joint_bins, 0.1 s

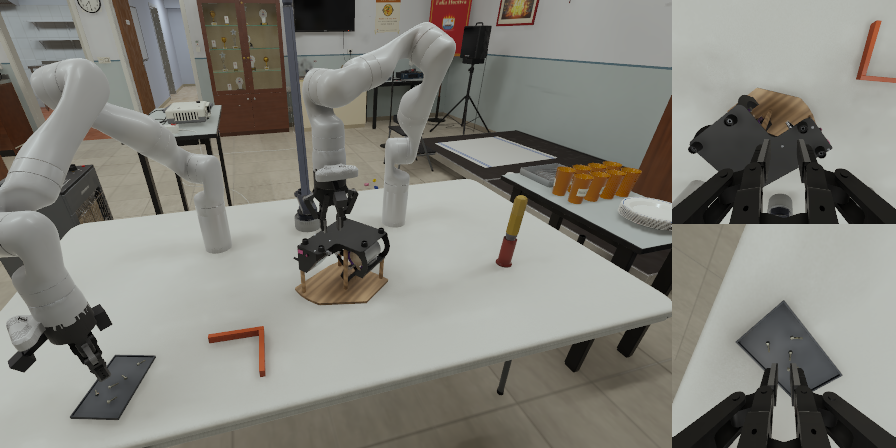R joints -31 49 -15 79 7 54 -39, 584 -529 836, 2 8 -100, -83 -56 -7, 13. L joints 15 39 -51 76 30 80 113, 430 -9 1008, -2 2 -100, 2 -100 -2, 30. Camera 1146 -180 1410, -85 22 -49, 25 97 -1

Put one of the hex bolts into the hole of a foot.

131 130 129 129 134 125 121 40 123 124 131 131 124 130 120 89
